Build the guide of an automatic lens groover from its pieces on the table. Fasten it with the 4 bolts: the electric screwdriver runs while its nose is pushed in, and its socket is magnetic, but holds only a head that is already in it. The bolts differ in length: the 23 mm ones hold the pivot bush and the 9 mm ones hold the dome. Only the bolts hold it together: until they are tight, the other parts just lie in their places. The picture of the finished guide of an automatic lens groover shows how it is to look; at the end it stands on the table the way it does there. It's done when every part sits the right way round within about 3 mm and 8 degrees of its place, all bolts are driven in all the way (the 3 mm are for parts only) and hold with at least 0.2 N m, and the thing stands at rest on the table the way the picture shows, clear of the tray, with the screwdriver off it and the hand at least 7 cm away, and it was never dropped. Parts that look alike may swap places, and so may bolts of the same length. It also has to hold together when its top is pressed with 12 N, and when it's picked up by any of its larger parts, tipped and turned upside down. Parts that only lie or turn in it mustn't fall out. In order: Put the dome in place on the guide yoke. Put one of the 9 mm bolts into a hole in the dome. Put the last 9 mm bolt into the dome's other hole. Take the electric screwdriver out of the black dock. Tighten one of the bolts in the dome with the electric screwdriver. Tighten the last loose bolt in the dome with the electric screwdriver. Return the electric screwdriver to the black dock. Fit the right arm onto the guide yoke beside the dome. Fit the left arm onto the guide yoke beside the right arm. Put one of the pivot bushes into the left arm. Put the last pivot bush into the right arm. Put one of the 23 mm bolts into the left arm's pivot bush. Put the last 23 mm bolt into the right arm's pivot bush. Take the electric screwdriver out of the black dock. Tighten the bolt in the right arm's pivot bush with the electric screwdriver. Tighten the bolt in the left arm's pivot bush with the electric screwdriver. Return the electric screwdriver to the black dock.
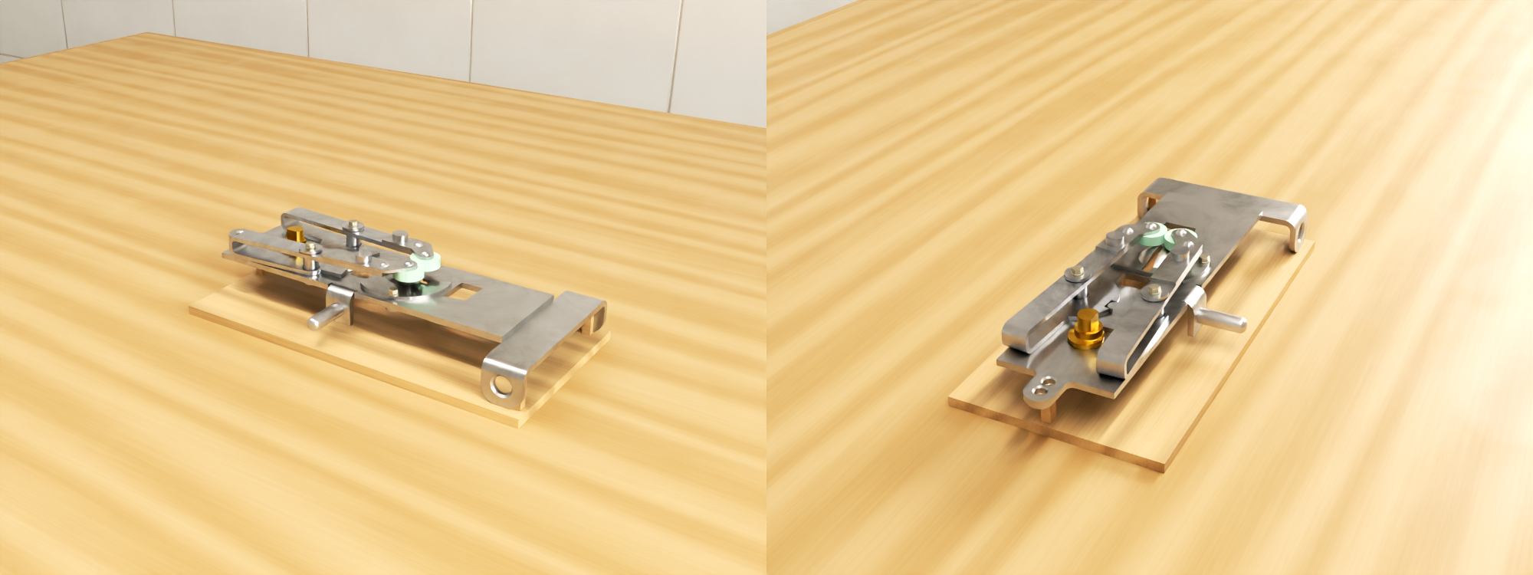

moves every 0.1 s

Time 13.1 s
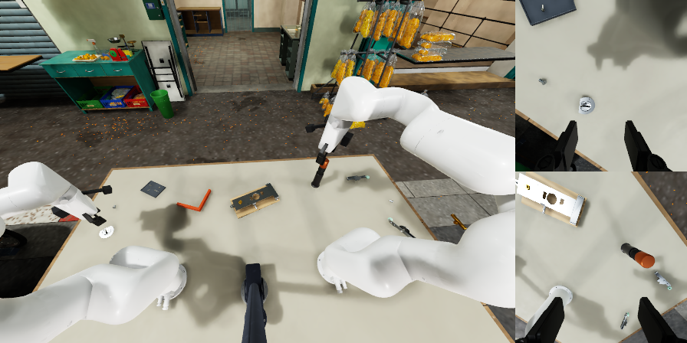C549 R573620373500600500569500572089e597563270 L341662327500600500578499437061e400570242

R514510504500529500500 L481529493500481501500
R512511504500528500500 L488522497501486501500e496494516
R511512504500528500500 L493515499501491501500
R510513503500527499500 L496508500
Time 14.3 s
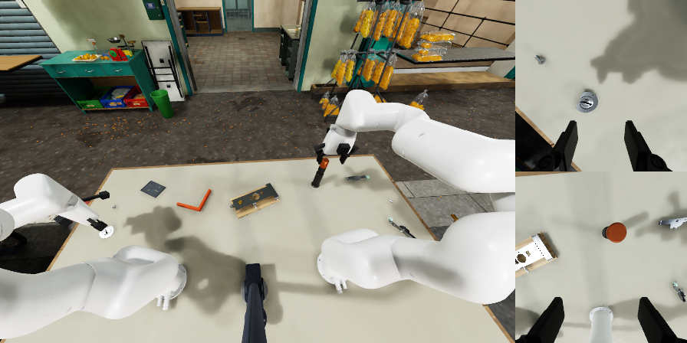C549 R581630376500600500600500501089e591561270 L336671325499600500588500453061e398566251

hold
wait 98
L500500500500499500500
L499499500500497500500
L496499501500493500505
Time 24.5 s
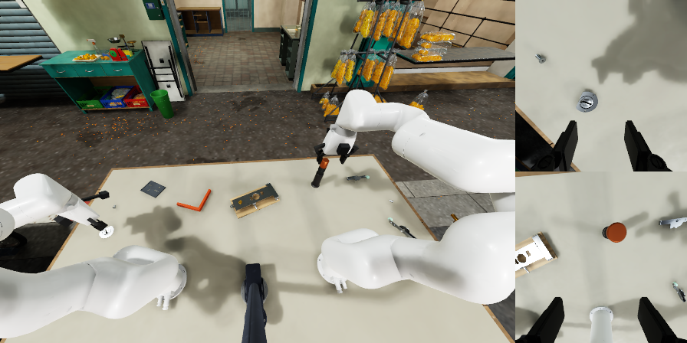C549 R581630376500600500600500501089e591561270 L336670325499600500590500456061e398566251

L493499501500488500500
L491500502500483500500
L488502502501477500500
L488505502501474499503
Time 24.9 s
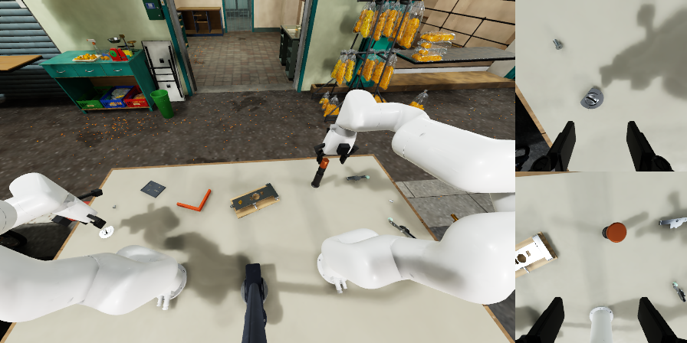C549 R581630376500600500600500501089e591561270 L332671326500600500597500477066e399564257

L490510500500472499500
L491513502500472500500e499494527
L493516501500471500500
L493516501501471500503
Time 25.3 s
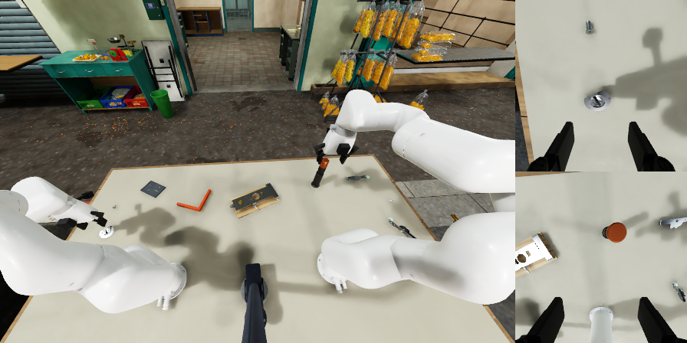C549 R581630376500600500600500501089e591561270 L328677326501600500597499523070e398561268

L495517501501472500500
L496518500500474500500
L498520501500478500500
L498521502500483500500
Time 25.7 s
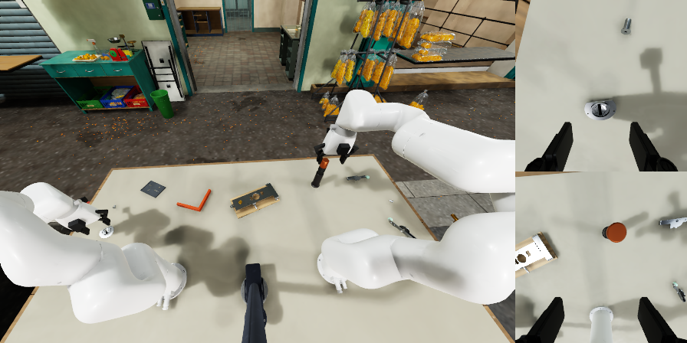C549 R581630376500600500600500501089e591561270 L327683327501600501585498553072e394562272

L499520500500490500500
L500517500500495501500
L501512500
L501508500
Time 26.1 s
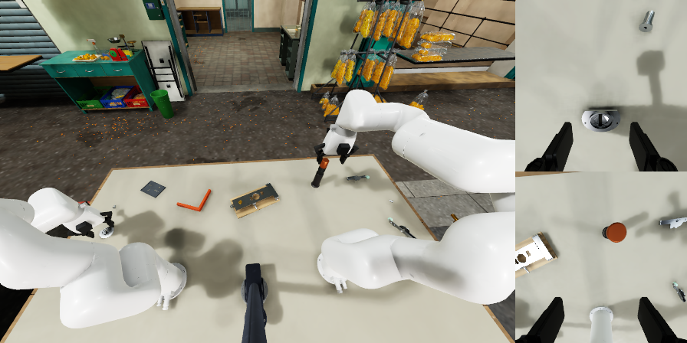C549 R581630376500600500600500501089e591561270 L327691327501600501579499561072e387565271

hold
L500502500
hold
hold
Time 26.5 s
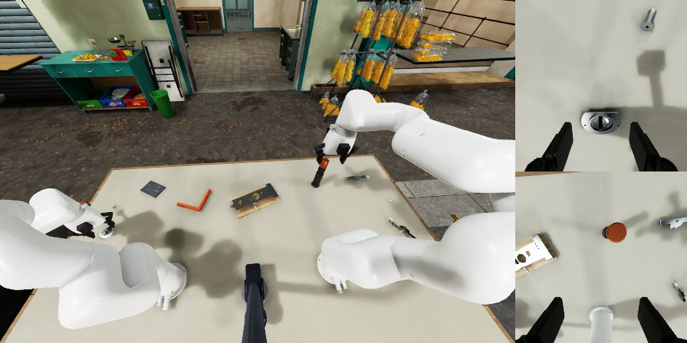C549 R581630376500600500600500501089e591561270 L327691327501600501579499561072e386565271

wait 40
L500501500
L500504501
L500508501
L500510500
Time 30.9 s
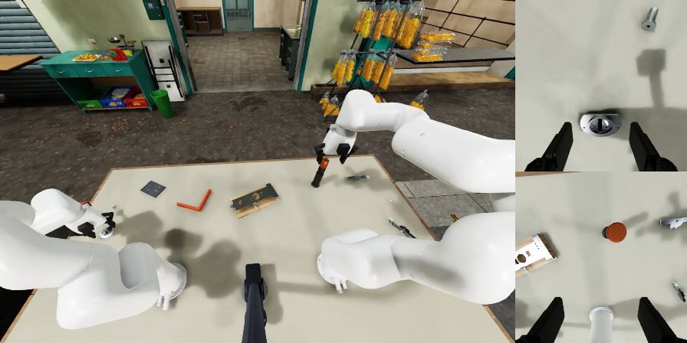C549 R581630376500600500600500501089e591561270 L327692327501600501579499561072e385566270

L500510500
L500508501
L500505501
L499502500
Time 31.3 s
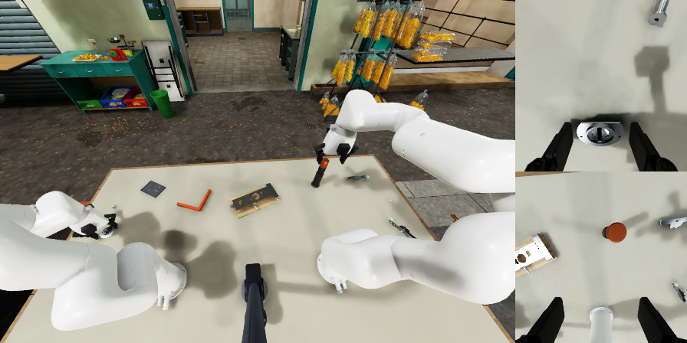C549 R581630376500600500600500501089e591561270 L327696327501600501579499561072e382568270

hold
hold
L500500500499500500479
hold
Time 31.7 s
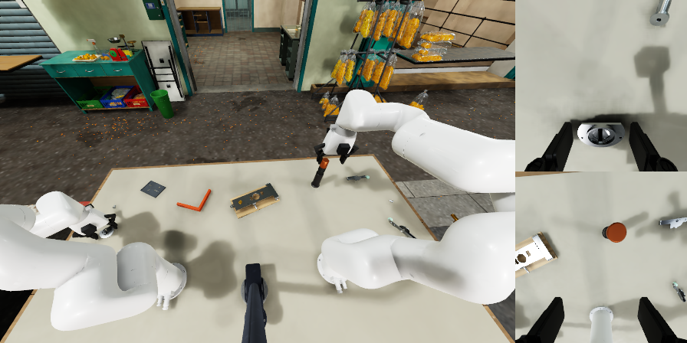C549 R581630376500600500600500501089e591561270 L326697327501600501579499561072e381568270

hold
hold
hold
hold
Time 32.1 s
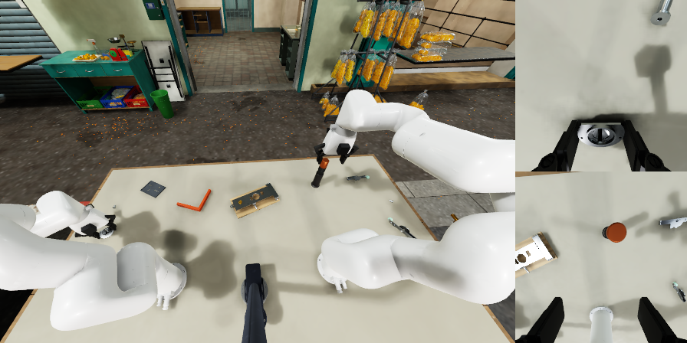C549 R581630376500600500600500501089e591561270 L326697327501600500579499561057e381568270

hold
L500500500500500500493
L501498500500500500504
L501494500
